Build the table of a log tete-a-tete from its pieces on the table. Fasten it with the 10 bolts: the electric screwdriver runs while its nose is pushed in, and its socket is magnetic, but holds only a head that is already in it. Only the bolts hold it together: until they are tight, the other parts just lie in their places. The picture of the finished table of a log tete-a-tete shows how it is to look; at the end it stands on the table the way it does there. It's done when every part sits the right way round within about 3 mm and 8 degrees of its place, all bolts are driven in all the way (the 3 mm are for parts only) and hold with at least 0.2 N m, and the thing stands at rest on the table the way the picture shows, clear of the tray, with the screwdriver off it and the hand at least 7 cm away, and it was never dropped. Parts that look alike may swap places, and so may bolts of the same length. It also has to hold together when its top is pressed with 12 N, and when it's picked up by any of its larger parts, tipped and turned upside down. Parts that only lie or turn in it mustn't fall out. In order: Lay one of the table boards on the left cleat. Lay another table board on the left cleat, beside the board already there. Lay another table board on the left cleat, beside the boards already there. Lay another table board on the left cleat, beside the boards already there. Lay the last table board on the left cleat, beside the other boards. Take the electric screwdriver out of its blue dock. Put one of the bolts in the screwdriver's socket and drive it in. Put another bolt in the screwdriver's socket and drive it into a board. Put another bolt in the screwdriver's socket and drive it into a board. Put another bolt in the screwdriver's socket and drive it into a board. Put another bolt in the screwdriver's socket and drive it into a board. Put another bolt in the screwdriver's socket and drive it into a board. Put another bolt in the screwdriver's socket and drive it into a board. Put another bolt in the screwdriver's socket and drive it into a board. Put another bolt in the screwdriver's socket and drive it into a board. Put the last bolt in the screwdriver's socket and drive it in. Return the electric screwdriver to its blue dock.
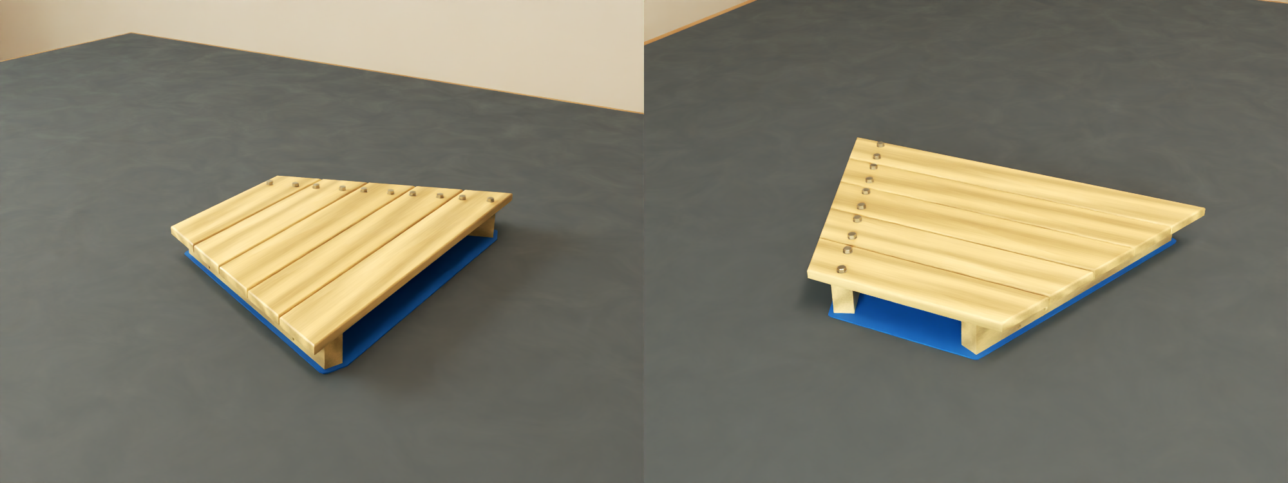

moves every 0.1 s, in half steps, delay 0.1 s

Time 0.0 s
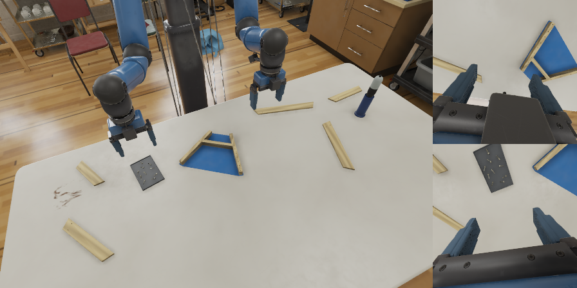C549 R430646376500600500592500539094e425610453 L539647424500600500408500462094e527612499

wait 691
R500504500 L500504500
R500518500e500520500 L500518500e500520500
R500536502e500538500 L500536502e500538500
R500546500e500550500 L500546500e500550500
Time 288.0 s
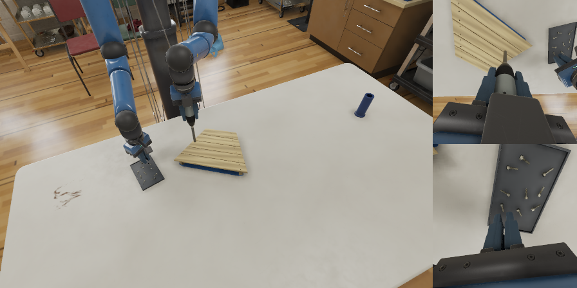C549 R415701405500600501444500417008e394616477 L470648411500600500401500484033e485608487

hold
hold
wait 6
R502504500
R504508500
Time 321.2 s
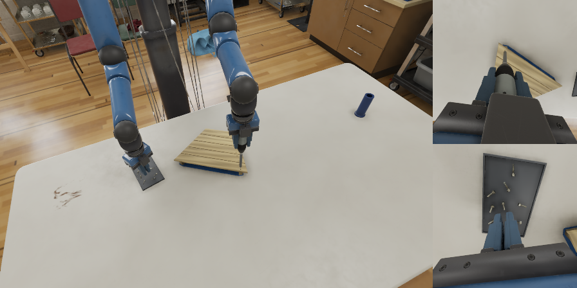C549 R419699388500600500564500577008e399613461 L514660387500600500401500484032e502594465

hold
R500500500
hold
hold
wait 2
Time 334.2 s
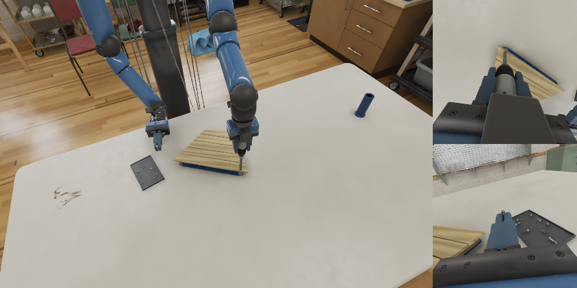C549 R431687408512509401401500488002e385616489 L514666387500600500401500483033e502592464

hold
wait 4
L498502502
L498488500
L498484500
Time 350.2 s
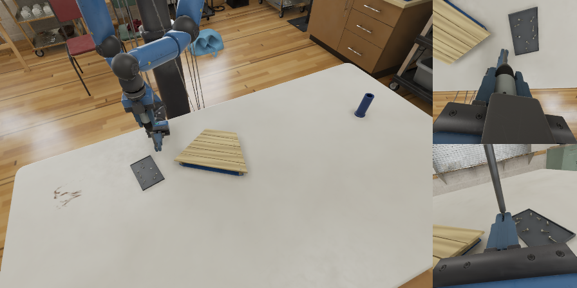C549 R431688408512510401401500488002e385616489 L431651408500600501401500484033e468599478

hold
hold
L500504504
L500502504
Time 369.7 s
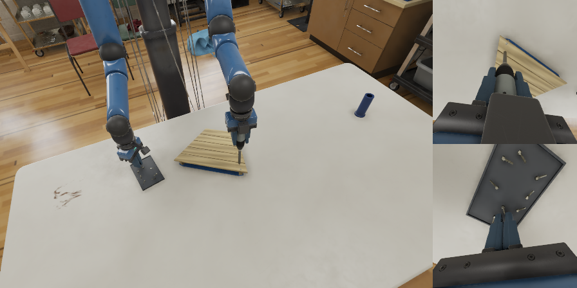C549 R408702400499600500471500404005e394615473 L513663393500600500401500484033e501598471

R500510500
R498506502
R500506502
hold
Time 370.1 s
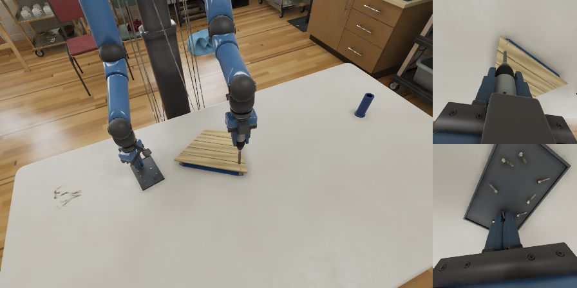C549 R408705400499600500472500404005e395615472 L513663393500600500401500484033e501598472

R500502500
R498502500500500500495
hold
hold
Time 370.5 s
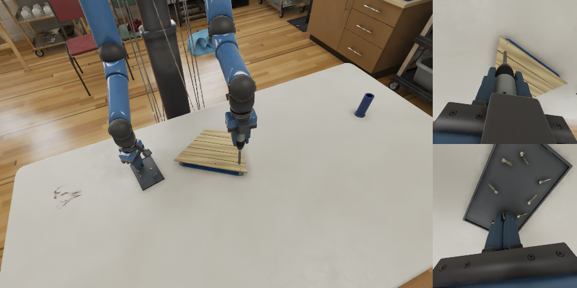C549 R408705400500600500472500404005e395615472 L513663393500600500401500484033e501599472

hold
hold
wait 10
R500500500
R500494500 L500500500
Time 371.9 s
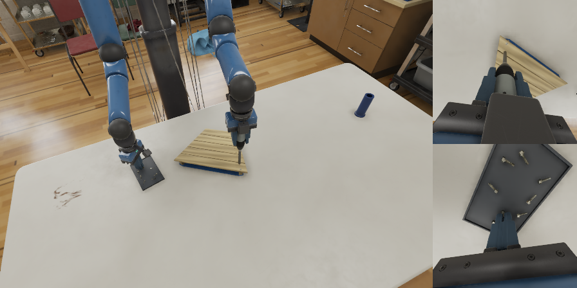C549 R408705400500600500472500404002e395615472 L513663393500600500401500484033e501599472

R500486500500498500500 L498502500
R500478502500494500500 L498504500
R502474502496488500500 L500504500
R504476502492476500500 L500508502
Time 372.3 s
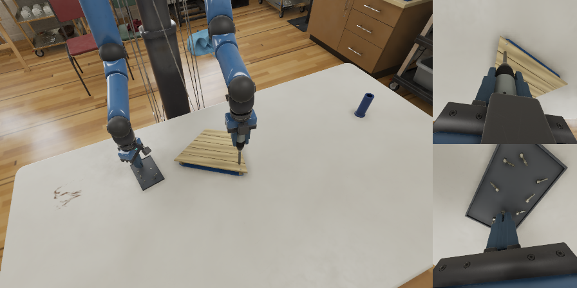C549 R408702400499600500475499403002e394615473 L513664393500600500401500484033e501598471

R504480500490464500500 L500512502
R506490502488454501500 L500512502
R508496500484448503500 L500510502
R508498502484446505500
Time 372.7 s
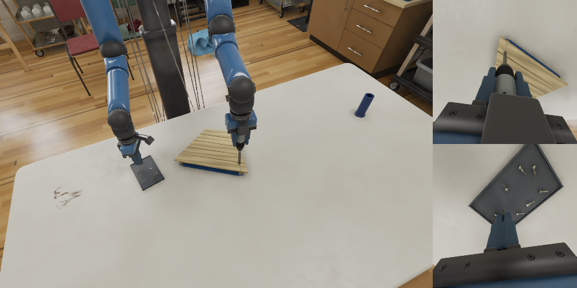C549 R410699400500600491506491401002e393616479 L513665393500600500401500484033e501598471

R508498502484446507500
R510498502484446509500
R510498502482448509500 L500510502
R508496500482448511500
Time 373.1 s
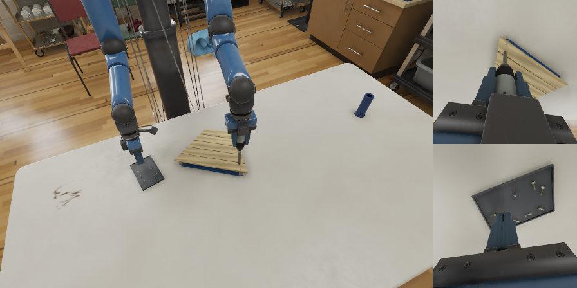C549 R412698400501598479546480414002e392616486 L513665393500600500401500484033e501598471

R508496502483446513500
R508496500483448515500
R508498502483450515500
R510498502483448517500 L500510500
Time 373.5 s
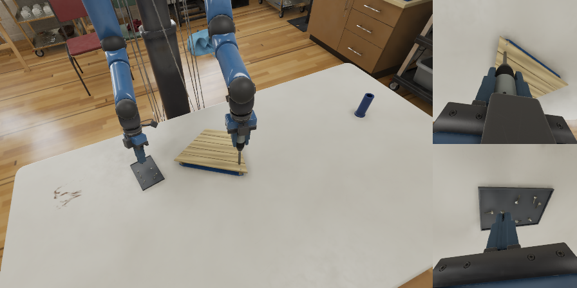C549 R413697401503594466578477442002e390616492 L513665393500600500401500484033e501598471

R510498502483448519500
R510498502483450521500
R510496500481452523500
R510496500481452523500
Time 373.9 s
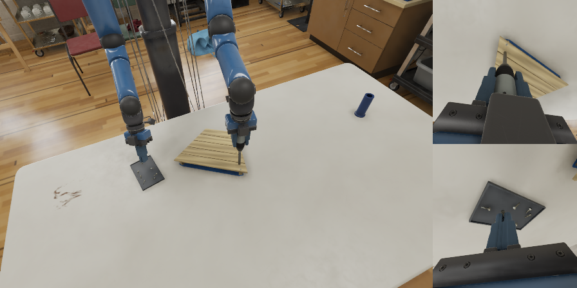C549 R415696401505589455597485481002e388615497 L513665393500600501401500484033e501598471

R508496502481452525500
R508496502481454527500
R510498504481456529500 L500510502
R508498502481456529500
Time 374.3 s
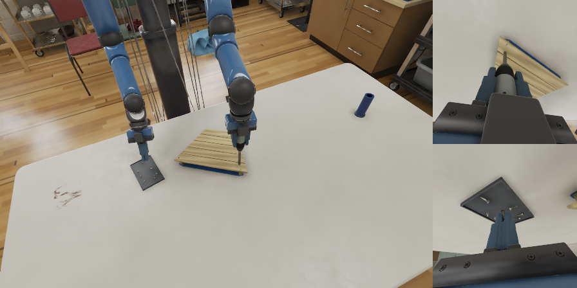C549 R417696401506583444598505518002e385614501 L513665393500600501401500484033e501598471

R508496502481456531500
R508496504482458533500
R510496502482458533500
R510494502480460533500 L500510502
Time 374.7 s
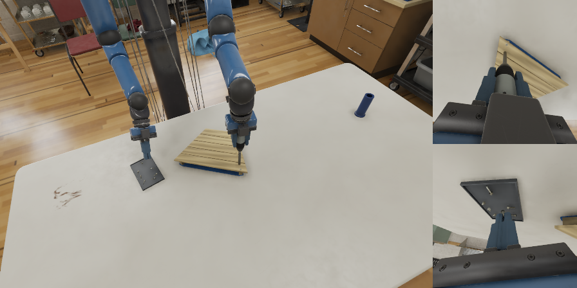C549 R419695402507575435582533546002e382614503 L513665393500600500401500484033e501598471

R508496504480460535500
R508496504482462537500
R508494502480464539500
R508494502480464539500 L500510502
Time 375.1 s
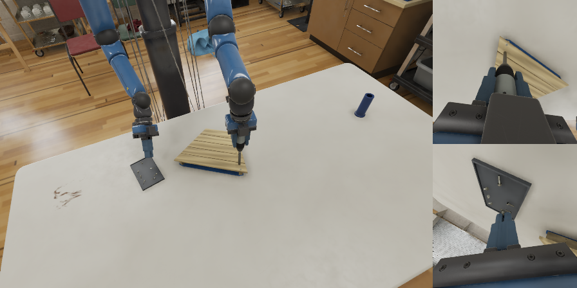C549 R421693403508567426552560560002e380613504 L513666393500600500401500484033e501598471

R508496502480466539500
R508494502480468541500
R508494502480468543500
R510494502478470545500
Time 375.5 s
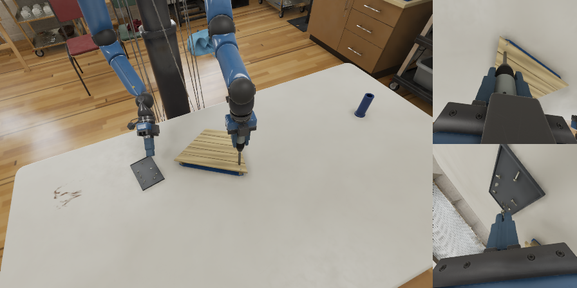C549 R423692404510557418514581558002e378613503 L513666393500600500401500484033e501598471

R510494502478472545500 L500510502
R508494502480472545500
R508496504480474545500
R510496504478476547500
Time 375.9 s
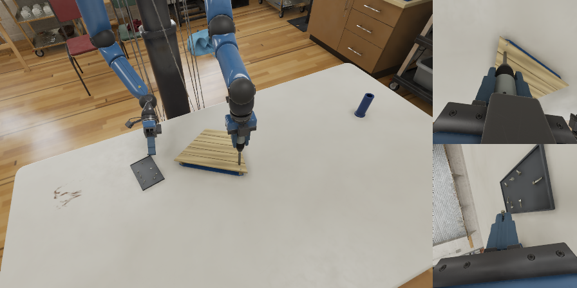C549 R425691405510546412472586542002e376613501 L513666393500600500401500484033e501598471

R510494504478478547500 L500510502
R508494504480480547500
R508496502480480549500
R508496504478482549500
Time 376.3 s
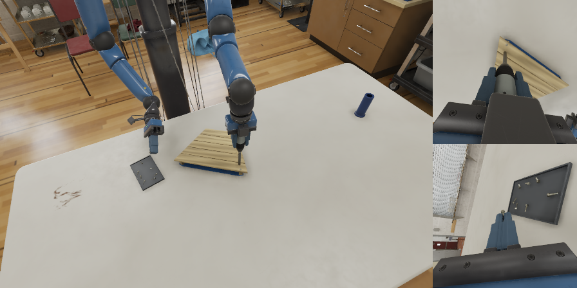C549 R427690406511535407436574521002e377614498 L513666393500600500401500484033e501598471

R508494506478484549500
R510494504478484551500
R510494502478486551500
R508496504478490551500
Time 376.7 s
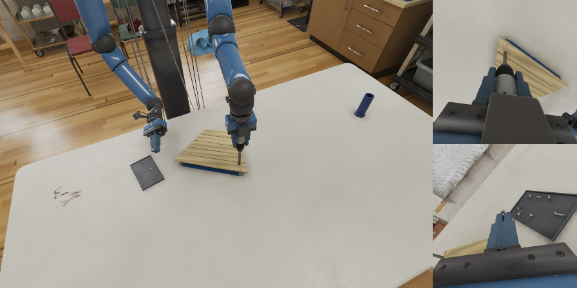C549 R429689407512523403411545500002e379615494 L513666393500600500401500484033e501598471

R508496504480492549500
R508496504482492545500
R508496502486494537500
R504496502489496525500
